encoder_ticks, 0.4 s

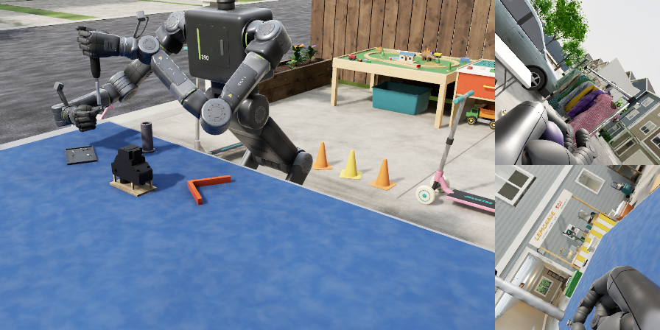R joints 37 33 -34 68 143 -74 1, 474 -118 942, -56 80 19, 82 57 0, 0, tips 17 40 106, 19 53 108, 7 44 69, -10 41 61, -22 40 56. L joints 52 -1 -52 108 -10 -47 130, 490 -187 1177, 25 -96 11, -96 -26 -13, 0, tips 36 -63 103, 20 -36 70, 6 -34 69, -9 -31 65, -22 -31 60. Torso joints 271. Base. Camera 1397 1328 1423, -69 -62 -38, -66 75 0
2475,2419,1657,2826,3680,1204,2057,0,17,40,106,19,53,108,7,44,69,-10,41,61,-22,40,56,2636,2041,1459,3280,1932,1515,3523,0,36,-63,103,20,-36,70,6,-34,69,-9,-31,65,-22,-31,60,271,0,0,2048

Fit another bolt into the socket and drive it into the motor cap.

2474,2420,1657,2826,3680,1204,2057,0,18,41,105,19,51,107,7,44,69,-10,41,61,-21,40,55,2639,2042,1458,3280,1936,1510,3520,0,35,-66,102,21,-46,55,5,-44,61,-10,-42,54,-22,-39,47,271,0,0,2048
